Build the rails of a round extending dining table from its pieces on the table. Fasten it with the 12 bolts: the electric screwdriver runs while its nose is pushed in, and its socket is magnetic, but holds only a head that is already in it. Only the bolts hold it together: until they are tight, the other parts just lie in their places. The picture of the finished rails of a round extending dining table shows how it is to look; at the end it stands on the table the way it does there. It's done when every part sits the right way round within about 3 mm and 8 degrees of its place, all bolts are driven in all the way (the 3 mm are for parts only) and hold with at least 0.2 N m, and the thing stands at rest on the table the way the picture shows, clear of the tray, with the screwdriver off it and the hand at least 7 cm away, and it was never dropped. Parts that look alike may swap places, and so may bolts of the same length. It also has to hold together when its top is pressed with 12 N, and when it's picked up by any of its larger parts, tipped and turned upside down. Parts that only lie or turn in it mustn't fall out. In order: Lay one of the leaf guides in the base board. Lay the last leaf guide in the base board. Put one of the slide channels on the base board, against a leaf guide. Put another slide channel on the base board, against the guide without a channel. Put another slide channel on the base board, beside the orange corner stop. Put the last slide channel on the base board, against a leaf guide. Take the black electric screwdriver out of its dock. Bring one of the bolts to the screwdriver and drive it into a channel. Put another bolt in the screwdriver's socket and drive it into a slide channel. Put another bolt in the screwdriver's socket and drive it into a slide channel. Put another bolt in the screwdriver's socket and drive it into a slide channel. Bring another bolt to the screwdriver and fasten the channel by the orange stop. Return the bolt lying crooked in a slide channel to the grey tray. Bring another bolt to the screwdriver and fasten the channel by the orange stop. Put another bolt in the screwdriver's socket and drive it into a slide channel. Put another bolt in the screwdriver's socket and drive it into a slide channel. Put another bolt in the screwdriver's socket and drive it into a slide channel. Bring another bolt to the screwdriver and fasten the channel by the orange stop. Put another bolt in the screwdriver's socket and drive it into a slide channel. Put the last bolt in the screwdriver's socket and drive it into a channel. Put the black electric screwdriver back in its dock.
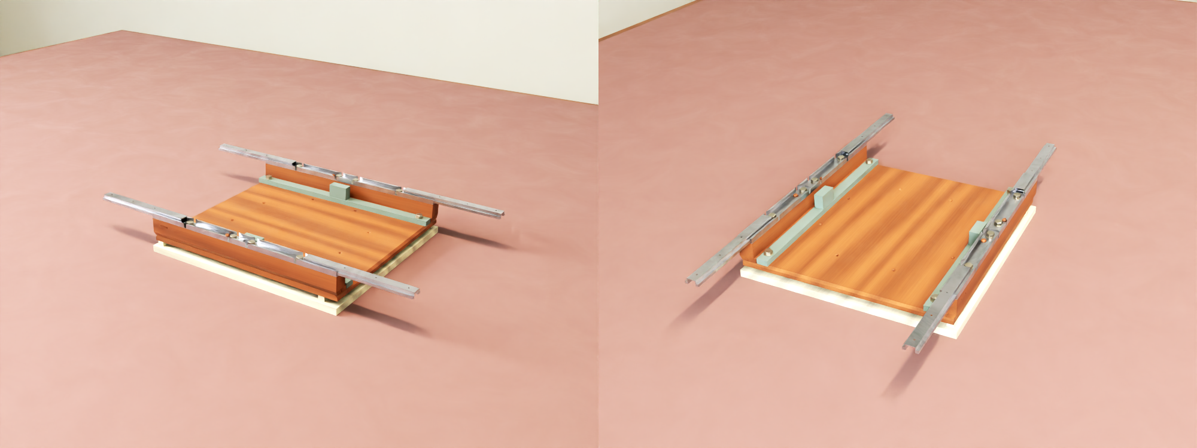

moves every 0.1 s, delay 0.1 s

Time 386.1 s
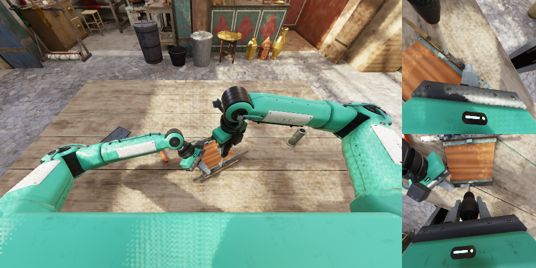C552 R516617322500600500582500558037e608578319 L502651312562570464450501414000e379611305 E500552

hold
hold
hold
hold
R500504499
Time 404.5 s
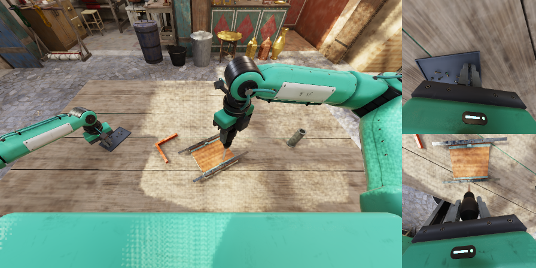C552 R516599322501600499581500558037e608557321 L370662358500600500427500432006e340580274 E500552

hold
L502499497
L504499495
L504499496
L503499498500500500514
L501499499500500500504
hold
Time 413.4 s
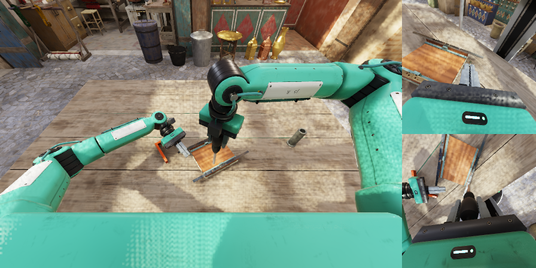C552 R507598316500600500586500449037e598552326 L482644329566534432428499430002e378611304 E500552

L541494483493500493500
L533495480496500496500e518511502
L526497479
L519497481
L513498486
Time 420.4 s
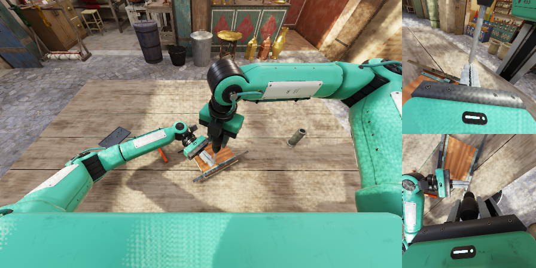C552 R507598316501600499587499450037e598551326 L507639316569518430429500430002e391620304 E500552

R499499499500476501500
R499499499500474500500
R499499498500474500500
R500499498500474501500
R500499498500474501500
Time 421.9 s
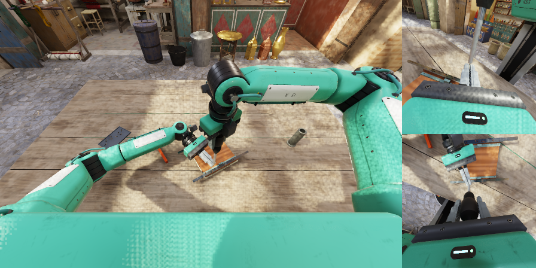C552 R506598316500600500581500558037e597556326 L507639316569518430429500430002e391620304 E500552

hold
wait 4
L500500499500500500514
L500500499500500500509
hold
hold
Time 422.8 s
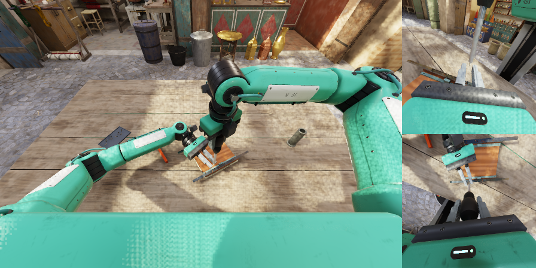C552 R506598316500600500581500558037e597556326 L507639316569517430429500430011e391621304 E500552

L499499500
L493498506
L487497513501500501500
L485504515507500507503
R500499499 L488513513515500514496
R500506499 L492521509520500519500
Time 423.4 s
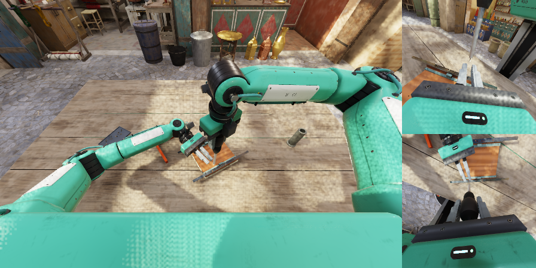C552 R506598316500600500581500558037e597556326 L503639320568523430429500430012e389618306 E500552

R500514499 L495524506522500522492
R500522499 L497524504521500521500e500474518
R501527498 L498523503518500518500
R501524498 L498521501511500511500
R500518499 L499518500
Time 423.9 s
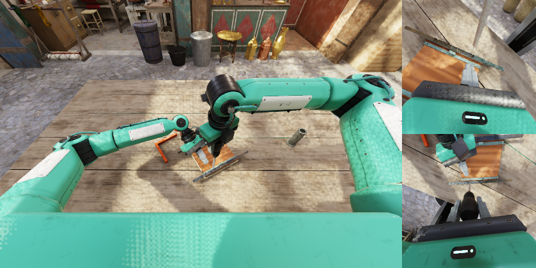C552 R506607316500600500581500558037e598562326 L500652324552567447429500430000e387605314 E500552

R499510500 L499515500
R499505499 L500511499
R500501499 L500508499
hold
hold
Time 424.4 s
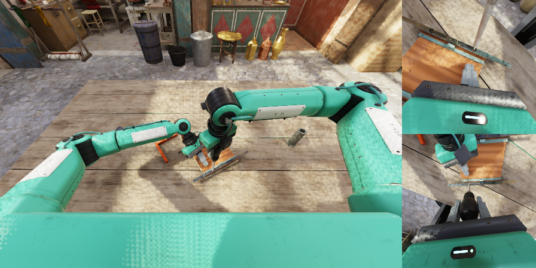C552 R506614316500600500581500558037e598566326 L500657325550570449429501430000e389607315 E500552

hold
hold
hold
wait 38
R499502499
R499503499
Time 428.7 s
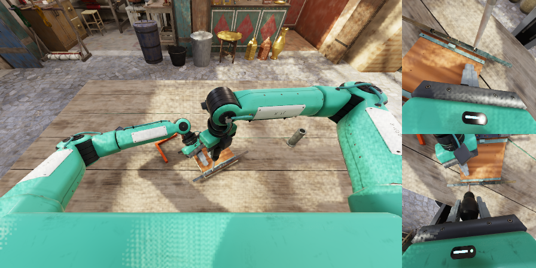C552 R506613316500600500581500558037e598566326 L500657325551570449429501430000e388607314 E500552

hold
hold
hold
R499499499
R500500499
hold
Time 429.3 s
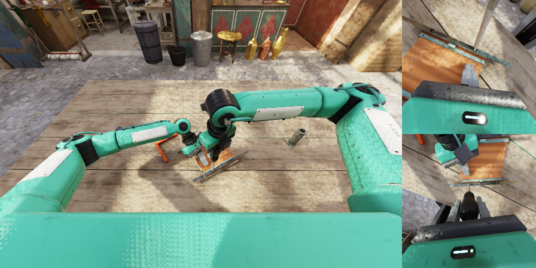C552 R506615316500600500581500558037e598567326 L500657325551570449429501430000e388607314 E500552

R501500500
R501500500
hold
R500499501
R499500501
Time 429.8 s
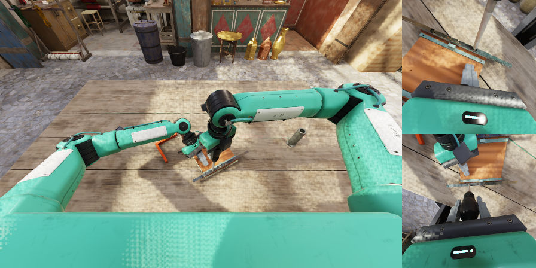C552 R506615317500600500581500558037e598567326 L500657325551570449429501430000e388607314 E500552

hold
R499500499500500500500
R498500499
R499500498
R500499497
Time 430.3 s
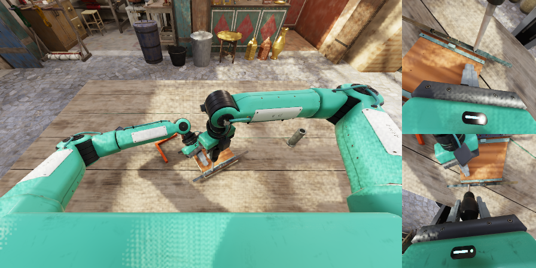C552 R506616317500600500581500558037e598567326 L500657325551570449429501430000e388607314 E500552

R501499498
R502500499
hold
R501500500
R500500500
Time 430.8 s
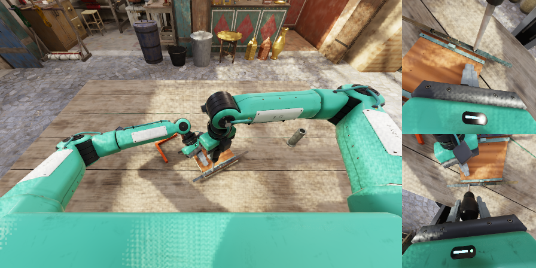C552 R506616316500600500581500558037e598568326 L500657325551570449429501430000e388607314 E500552

R499500500
R499500500
hold
hold
hold
Re499529496
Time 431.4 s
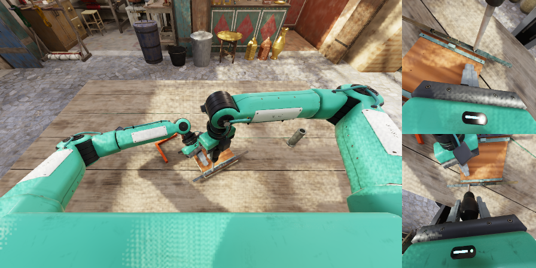C552 R506616316500600500581500558037e598568326 L500657325551570449429501430000e388607314 E500552

R500501500
R501503499
R501504499
hold
hold
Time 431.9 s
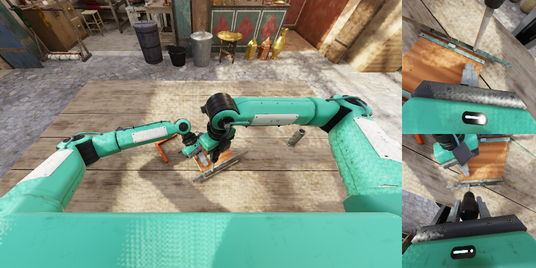C552 R506618317500600500582500558037e598576325 L500658325551570449429501430000e389607314 E500552

R500503500
hold
hold
hold
R500503499
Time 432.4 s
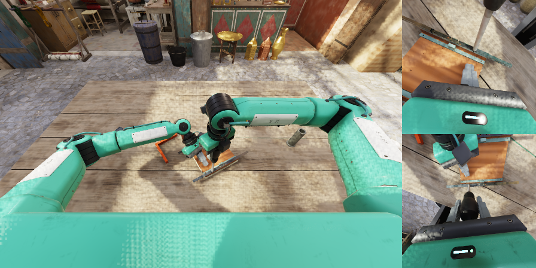C552 R506618317500600500582500558037e597576325 L500658325551570449429501430000e389607314 E500552

hold
hold
hold
R501503499
hold
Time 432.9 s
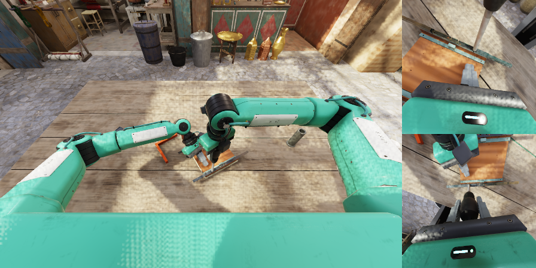C552 R506618317500600500582500558037e597576325 L500658325551570449429501430000e389607314 E500552

hold
hold
R500503499
hold
hold
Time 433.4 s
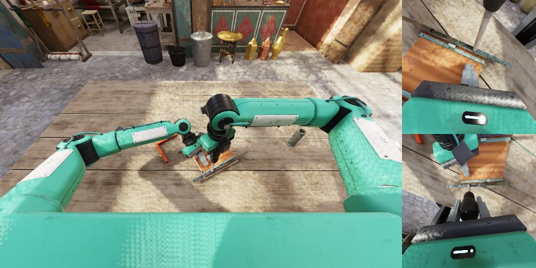C552 R506618317500600500582500558037e598576325 L500658325551570449429501430000e389607314 E500552

hold
R500503499
hold
hold
hold
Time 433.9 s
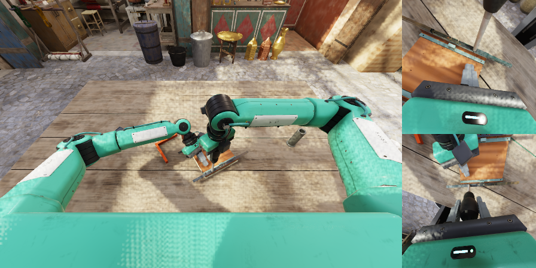C552 R506619317500600500582500558037e597576325 L500658325551570449429501430000e389607314 E500552

R501503500
hold
R500503499
R500503499
hold
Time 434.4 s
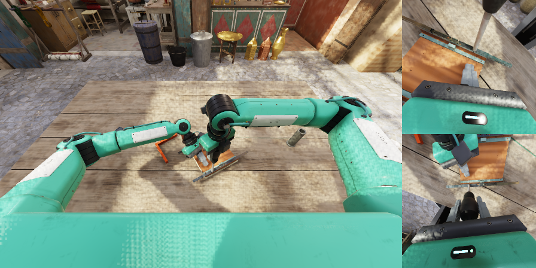C552 R506619317500600500582500558037e598576325 L500658325551570449429501430000e389607314 E500552

hold
R500503499
hold
hold
R501503499
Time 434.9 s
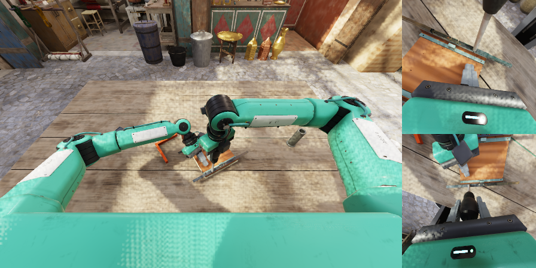C552 R506619317500600500582500558037e597576325 L500658325551570449429501430000e389607314 E500552

hold
hold
R500503499
hold
hold
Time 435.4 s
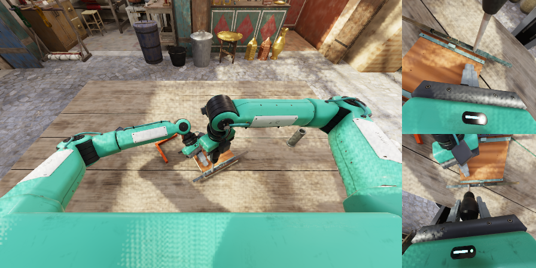C552 R506619317500600500582500558037e597577325 L500658325551570449429501430000e389607314 E500552

R500503500
hold
hold
R501503499
hold
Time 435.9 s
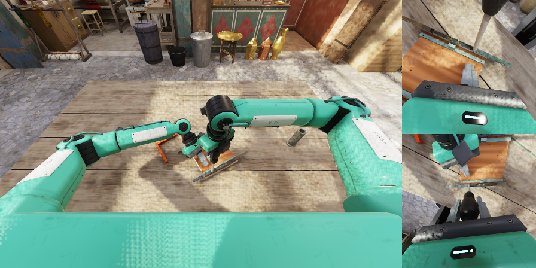C552 R506619317500600500581500558037e597577325 L500658325551570449429501430000e389607314 E500552

hold
hold
hold
hold
Re496533494
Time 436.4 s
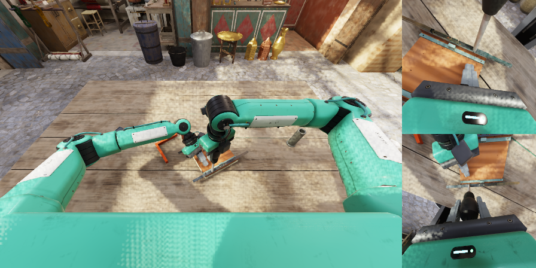C552 R506619317500600500581500558037e598577325 L500658325551570449429501430000e389607314 E500552

hold
hold
R500503500
hold
hold
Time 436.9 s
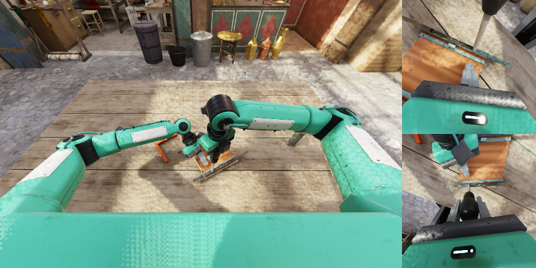C552 R506619317500600500581500558037e596584324 L500657325551570449429501430000e389607314 E500552

hold
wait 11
R500501499
R500497499e502491502
R500494499e502485503
R500492499e503483503
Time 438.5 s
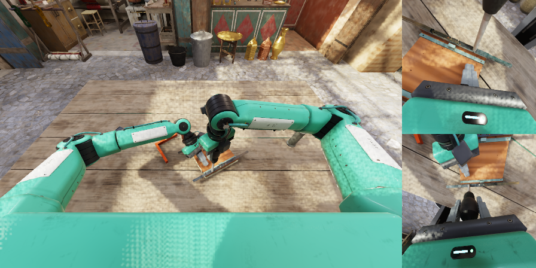C552 R506618317500600500581500558037e596583324 L500657325551570449429501430000e389607314 E500552

R500486499e502478504
R500478499e502469506
R500471500e501467506 L500503497
R500465500e500467505 L501495497500500500500
R500466500e500464503 L498485501e497492503
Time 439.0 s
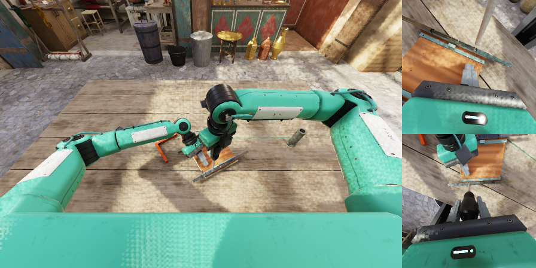C552 R506610316500600500581500558037e597569326 L500657325550570449429500430000e388606314 E500552

R500473499e501468501 L490475509
R500483499 L480472517
R500494498 L470476523500498502500
L461482526500495506500
L452491523499492511500
